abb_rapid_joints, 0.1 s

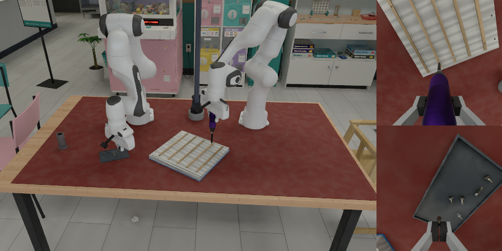R joints 2 14 -3 158 6 8 -150, 435 -377 43, -1 0 -100, -60 -80 0, 2. L joints 67 -17 -27 159 -13 34 -3, 344 101 194, 2 -3 -100, -81 -59 0, 35. Camera 1731 66 973, -86 -6 -51, -7 100 0
T_ROB_R: MoveAbsJ [1.6,14.1,-2.7,158.5,5.7,7.9,-149.9], vmax, fine, tool0;
T_ROB_R: g_MoveTo 1.6;
T_ROB_L: MoveAbsJ [67.4,-16.8,-27.5,159.1,-12.7,34.5,-3.2], vmax, fine, tool0;
T_ROB_L: g_MoveTo 35.4;

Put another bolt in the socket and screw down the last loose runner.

T_ROB_R: MoveAbsJ [1.1,5.2,-0.7,159.3,10.3,17.6,-144.6], vmax, fine, tool0;
T_ROB_R: g_MoveTo 0.0;
T_ROB_L: MoveAbsJ [67.3,-17.2,-27.4,159.2,-12.8,34.7,-3.1], vmax, fine, tool0;
T_ROB_L: g_MoveTo 25.5;
